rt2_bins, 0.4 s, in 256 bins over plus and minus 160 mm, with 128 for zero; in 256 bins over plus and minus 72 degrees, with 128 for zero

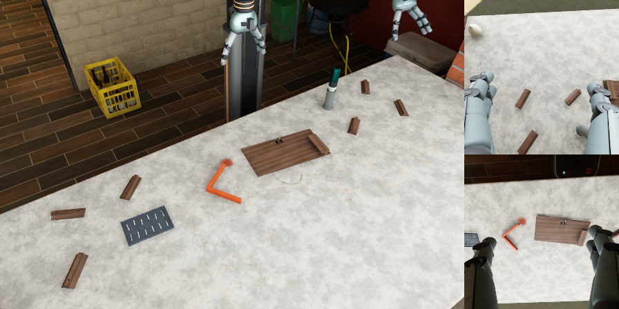R 383 -345 380, 0 0 -100, 0 100 0, 126, tips 0 -75 146, 12 74 147, -12 74 147. L 552 286 359, 68 -12 -73, -17 -99 0, 126, tips 0 75 145, 12 -74 147, -12 -74 147. Base. Camera 1256 -935 964, -60 38 -70, 53 85 0

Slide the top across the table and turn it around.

0 129 128 128 128 128 128 0 128 128 128 128 128 128 128 128 128 125 130 130 128 127 128 0 128 128 128 128 128 128 128 128 128 128 128 128
